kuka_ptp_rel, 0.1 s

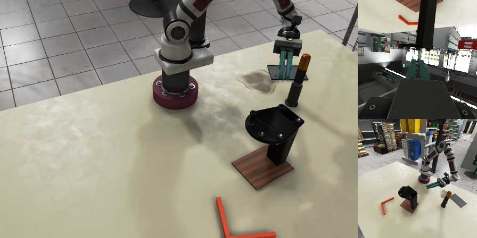R joints -72 37 110 -100 108 -66, 299 218 236, 76 -60 -25, 62 78 0, 6. Camera 937 -445 871, -65 32 -69, 42 91 2

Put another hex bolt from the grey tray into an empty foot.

PTP_REL {A1 0.40, A2 0.33, A3 0.03, A4 -0.94, A5 0.55, A6 0.06}
GRIP(5.5)
